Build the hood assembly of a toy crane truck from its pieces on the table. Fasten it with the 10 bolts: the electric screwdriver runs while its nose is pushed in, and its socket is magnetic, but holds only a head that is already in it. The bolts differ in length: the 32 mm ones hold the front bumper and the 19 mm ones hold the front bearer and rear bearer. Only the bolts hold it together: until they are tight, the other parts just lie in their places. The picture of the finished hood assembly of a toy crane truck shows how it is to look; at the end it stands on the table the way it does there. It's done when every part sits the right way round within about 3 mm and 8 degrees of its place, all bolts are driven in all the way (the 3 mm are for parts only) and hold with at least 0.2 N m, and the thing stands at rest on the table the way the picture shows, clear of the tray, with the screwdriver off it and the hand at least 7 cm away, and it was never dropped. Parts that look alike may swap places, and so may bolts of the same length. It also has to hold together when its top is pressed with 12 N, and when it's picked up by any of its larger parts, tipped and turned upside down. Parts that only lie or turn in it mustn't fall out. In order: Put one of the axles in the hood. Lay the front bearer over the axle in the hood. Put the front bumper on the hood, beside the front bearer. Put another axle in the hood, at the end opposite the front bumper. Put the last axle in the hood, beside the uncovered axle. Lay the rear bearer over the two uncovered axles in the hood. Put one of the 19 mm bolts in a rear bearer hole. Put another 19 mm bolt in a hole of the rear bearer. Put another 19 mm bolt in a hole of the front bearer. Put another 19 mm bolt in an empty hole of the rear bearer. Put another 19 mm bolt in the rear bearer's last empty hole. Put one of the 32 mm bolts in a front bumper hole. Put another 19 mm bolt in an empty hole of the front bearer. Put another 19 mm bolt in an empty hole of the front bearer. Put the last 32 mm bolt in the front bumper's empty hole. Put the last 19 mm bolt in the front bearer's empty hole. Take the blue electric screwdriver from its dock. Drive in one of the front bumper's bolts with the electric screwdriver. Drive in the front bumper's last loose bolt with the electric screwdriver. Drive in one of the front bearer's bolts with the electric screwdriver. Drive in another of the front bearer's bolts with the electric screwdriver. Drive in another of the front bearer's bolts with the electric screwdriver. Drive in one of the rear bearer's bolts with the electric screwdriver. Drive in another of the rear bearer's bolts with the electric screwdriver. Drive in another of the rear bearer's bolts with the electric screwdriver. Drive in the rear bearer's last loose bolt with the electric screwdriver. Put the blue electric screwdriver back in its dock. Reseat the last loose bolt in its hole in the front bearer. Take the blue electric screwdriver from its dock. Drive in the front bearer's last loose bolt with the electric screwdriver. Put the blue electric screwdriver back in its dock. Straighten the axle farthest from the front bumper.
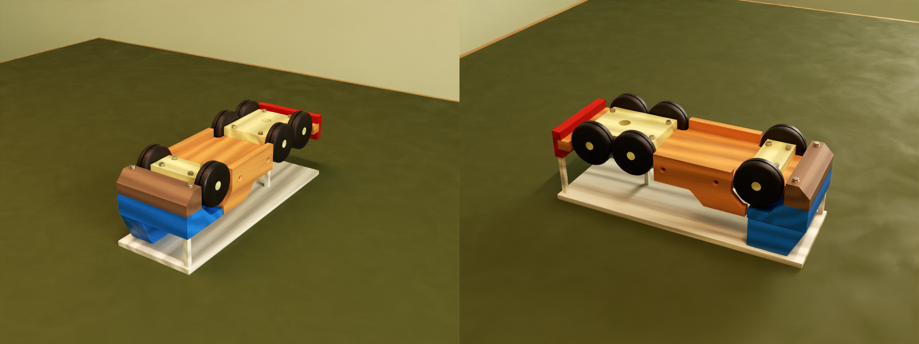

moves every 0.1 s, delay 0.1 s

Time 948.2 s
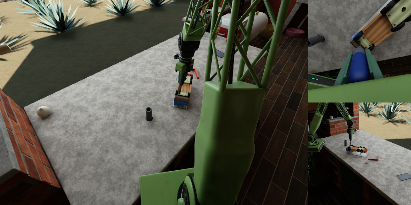C547 R537634418501600497569502572032e538478351 E492548

hold
hold
R501504500
hold
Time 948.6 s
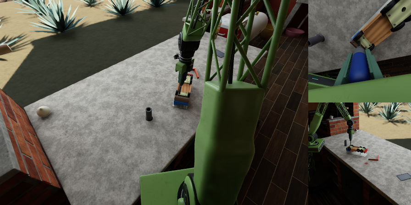C547 R537634418501600497569502572032e538478351 E492548

hold
R501505501
hold
hold
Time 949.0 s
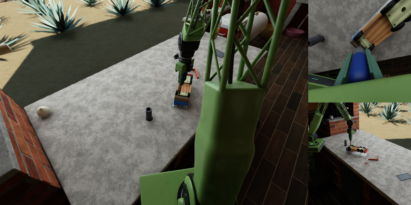C547 R537634418501600496569502572032e538478351 E492548

hold
hold
hold
hold
hold
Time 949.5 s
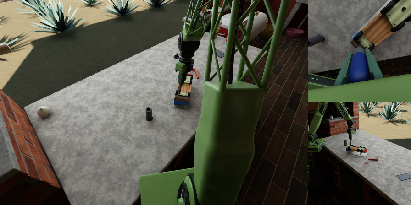C547 R537634418501600497569502572032e538478351 E492548

hold
hold
hold
hold
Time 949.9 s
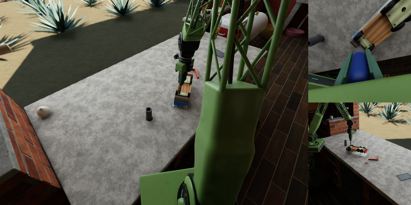C547 R537634418501600497569502572032e538478351 E492548

hold
hold
hold
hold
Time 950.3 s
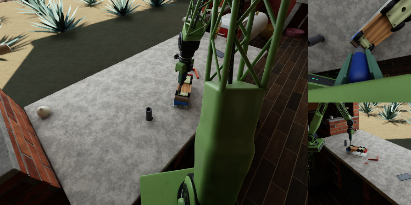C547 R537634418501600497569502572032e538478351 E492548

hold
hold
hold
hold
